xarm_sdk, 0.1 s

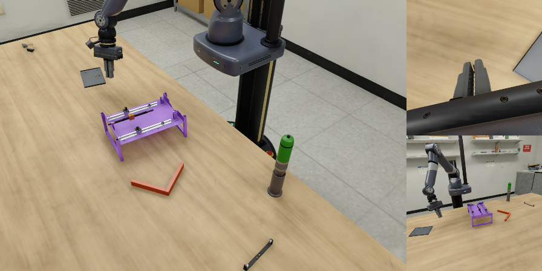R 506 -220 87, 21 19 -96, 53 -85 -5, 6. Base. Camera 935 977 842, -46 -58 -67, -79 61 1
arm.set_servo_cartesian([505.6, -220.4, 86.8, -177.1, -15.9, 31.1])
arm.set_gripper_position(43)
base.move(0.0, 0.0, 0.0)

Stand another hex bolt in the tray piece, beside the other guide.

arm.set_servo_cartesian([500.3, -171.1, 103.4, -175.9, -12.2, 26.3])
arm.set_gripper_position(0)
